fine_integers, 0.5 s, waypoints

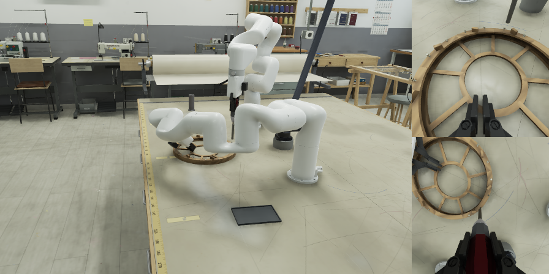R 259 -36 218, 1 -1 -100, -56 -83 0, 32. L 481 5 34, -62 -36 -70, -50 87 0, 7. Camera 728 1462 645, -20 -91 -35, -98 21 2
25915,-3601,21831,29925,-9231,259,3160,48055,491,3407,6074,-22862,2598,698

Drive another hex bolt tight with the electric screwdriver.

26109,-3871,20656,29922,-9239,253,0,47957,616,2613,6111,-22904,2528,835
